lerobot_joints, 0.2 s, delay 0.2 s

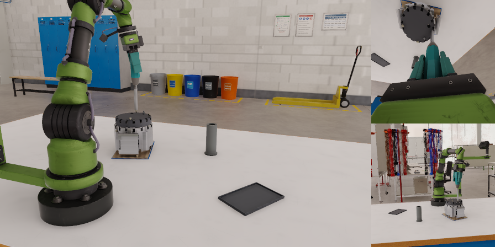R joints -13 21 3 70 -44 102 35, 459 77 300, 12 -17 -98, 78 63 -2, 36. Camera -504 -452 383, 91 31 -26, 33 -94 1
{"j1.pos": -12.9, "j2.pos": 21.3, "j3.pos": 2.6, "j4.pos": 70.5, "j5.pos": -43.9, "j6.pos": 101.9, "j7.pos": 35.4, "grip.pos": 38}

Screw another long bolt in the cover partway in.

{"j1.pos": -12.8, "j2.pos": 21.1, "j3.pos": 2.6, "j4.pos": 71.2, "j5.pos": -43.7, "j6.pos": 101.2, "j7.pos": 35.8, "grip.pos": 0}
